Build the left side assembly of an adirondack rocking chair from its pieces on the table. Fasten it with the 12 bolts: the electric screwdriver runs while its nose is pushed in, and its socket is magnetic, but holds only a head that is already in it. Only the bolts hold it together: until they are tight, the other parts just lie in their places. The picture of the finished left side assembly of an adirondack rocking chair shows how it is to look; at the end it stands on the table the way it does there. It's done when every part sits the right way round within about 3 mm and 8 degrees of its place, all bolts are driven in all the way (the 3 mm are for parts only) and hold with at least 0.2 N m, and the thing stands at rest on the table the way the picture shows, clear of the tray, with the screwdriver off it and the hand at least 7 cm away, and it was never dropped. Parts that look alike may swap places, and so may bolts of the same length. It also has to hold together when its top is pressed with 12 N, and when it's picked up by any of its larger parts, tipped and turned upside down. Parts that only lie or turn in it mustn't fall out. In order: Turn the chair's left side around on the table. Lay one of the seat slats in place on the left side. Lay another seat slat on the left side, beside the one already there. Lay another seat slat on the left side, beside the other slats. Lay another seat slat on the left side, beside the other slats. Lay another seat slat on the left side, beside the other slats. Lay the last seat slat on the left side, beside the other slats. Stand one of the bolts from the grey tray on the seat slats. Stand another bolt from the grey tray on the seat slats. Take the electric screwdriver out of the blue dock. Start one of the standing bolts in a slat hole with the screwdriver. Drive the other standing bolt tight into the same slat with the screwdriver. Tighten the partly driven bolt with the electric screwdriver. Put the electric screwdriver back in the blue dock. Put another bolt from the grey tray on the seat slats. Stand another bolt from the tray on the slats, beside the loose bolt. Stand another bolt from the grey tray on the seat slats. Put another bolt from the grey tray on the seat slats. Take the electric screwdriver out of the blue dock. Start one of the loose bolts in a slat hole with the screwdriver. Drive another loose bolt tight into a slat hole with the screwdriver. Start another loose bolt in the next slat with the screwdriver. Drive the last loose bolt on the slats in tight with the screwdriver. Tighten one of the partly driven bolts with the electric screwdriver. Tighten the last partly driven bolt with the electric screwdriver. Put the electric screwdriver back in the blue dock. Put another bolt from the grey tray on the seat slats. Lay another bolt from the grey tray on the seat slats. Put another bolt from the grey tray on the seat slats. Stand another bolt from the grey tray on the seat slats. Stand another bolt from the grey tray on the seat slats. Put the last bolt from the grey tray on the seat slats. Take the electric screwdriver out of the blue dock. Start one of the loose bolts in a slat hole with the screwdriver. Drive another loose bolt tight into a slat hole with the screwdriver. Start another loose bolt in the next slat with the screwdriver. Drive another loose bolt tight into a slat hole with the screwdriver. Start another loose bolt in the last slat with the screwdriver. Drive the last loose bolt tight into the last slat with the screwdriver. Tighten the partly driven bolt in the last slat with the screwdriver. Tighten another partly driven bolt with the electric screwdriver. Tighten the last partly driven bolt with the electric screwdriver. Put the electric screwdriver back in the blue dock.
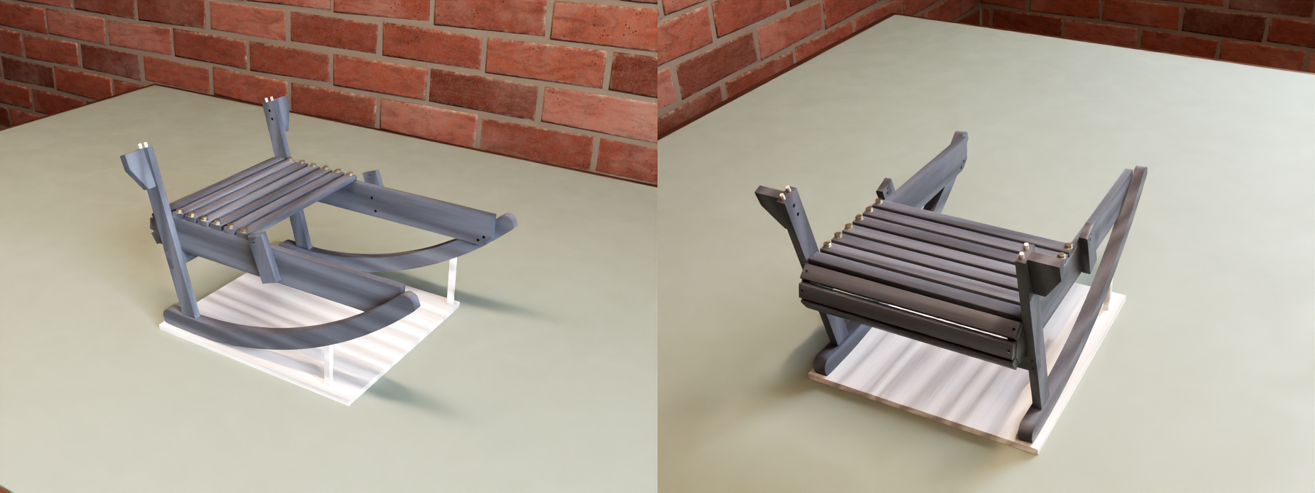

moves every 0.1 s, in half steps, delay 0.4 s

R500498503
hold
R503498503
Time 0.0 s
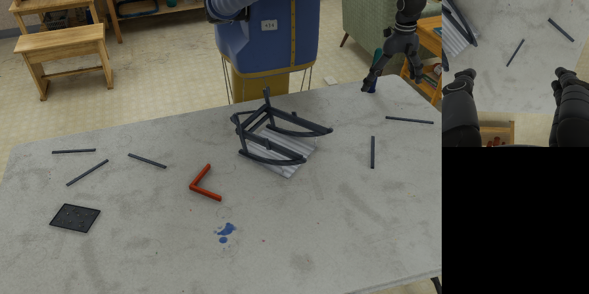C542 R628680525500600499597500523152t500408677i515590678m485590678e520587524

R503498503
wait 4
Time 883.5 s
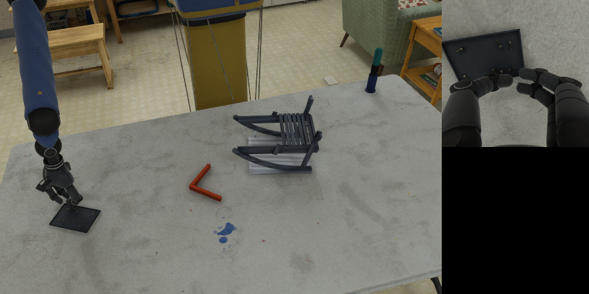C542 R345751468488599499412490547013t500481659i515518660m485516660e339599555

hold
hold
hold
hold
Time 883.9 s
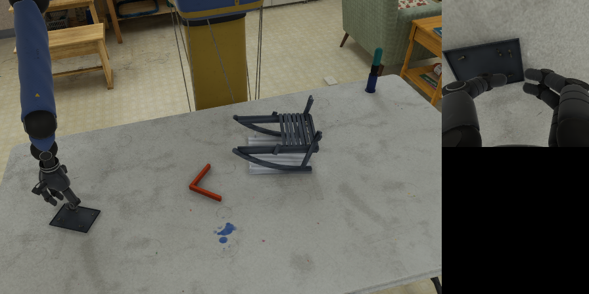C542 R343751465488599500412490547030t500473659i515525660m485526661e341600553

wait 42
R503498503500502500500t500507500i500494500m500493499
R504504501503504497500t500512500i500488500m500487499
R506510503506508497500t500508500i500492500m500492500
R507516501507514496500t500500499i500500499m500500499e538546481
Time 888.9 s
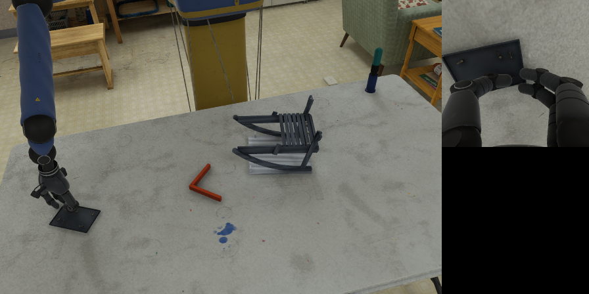C542 R344753464490599503414490551012t500483659i515517660m485516660e344602551

R503504503t500503500
R500502503i500497500m500498500
R501500501t500502500m500498500
R500500503t500502500i500497500m500497500
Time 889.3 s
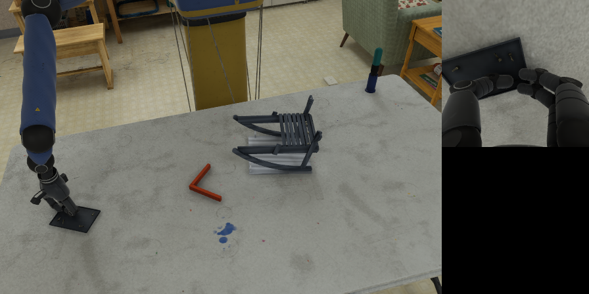C542 R344758464494599508418490556006t500485656i515515658m485514658e350610549

Rt500502500
R502494504
Rt500500501i500500501m500500501
R500500503t500496503i500503502m500504502
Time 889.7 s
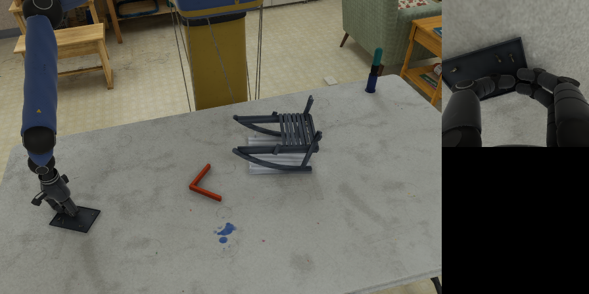C542 R344759464494599508418490556001t500488656i515512658m485511658e350611549

hold
R502494504t500495503i500503502
Rt500495503i500503502m500501501
Rt500496503
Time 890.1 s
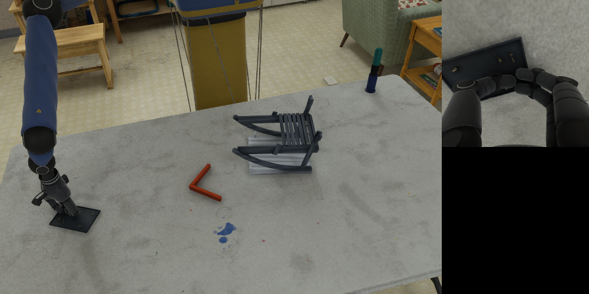C542 R344759464493599508418490556000t500490656i515510658m485510658e350611549

Rt500496503
Rt500496503
Rm500501501
R503500503t500496503
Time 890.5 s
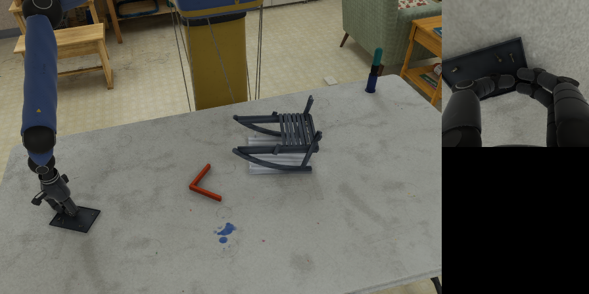C542 R344759464493599508418490556003t500487657i515512660m485512659e350611549

R503502503m500502501
R502496504
hold
Rt500496502
R503498503
Rt500497502
Rm500500499
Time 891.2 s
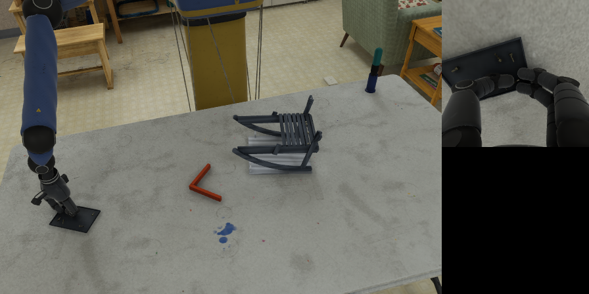C542 R344758464493599508418490556004t500486658i515513660m485512660e350610549

Rt500498502i500499500
hold
R503500503
Rt500498502
Rt500499502i500499500
Rt500504500i500495499m500496500
Rt500505500i500495500
Ri500495500m500496501
Rt500504500m500496500
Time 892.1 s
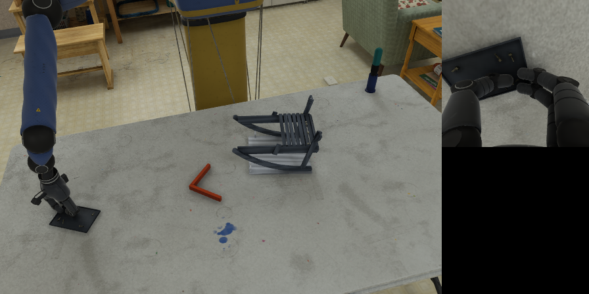C542 R344758464494599508418490556006t500485659i515513660m485513660e350610549

Rt500500499i500499499m500499499
Rt500502498i500497498m500497498
Rt500504498i500495498m500496498
Rt500505498i500495498
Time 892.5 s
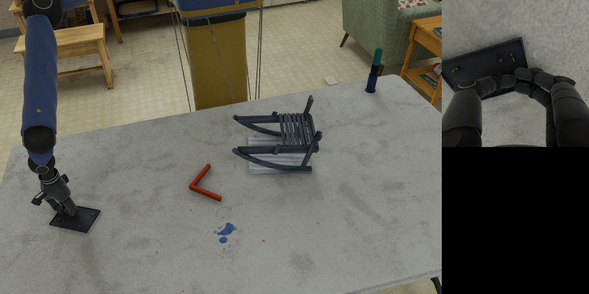C542 R345759464494599508418490556000t500490658i515507660m485509660e350611549

hold
Rm500497499
hold
hold
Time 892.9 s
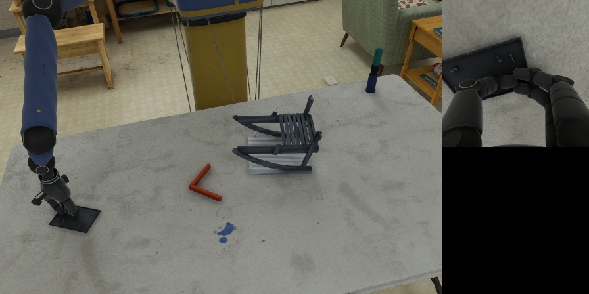C542 R344759464493599508418490556000t500492657i515505659m485507659e350611549

hold
Ri500497499m500498499
hold
Rt500503499
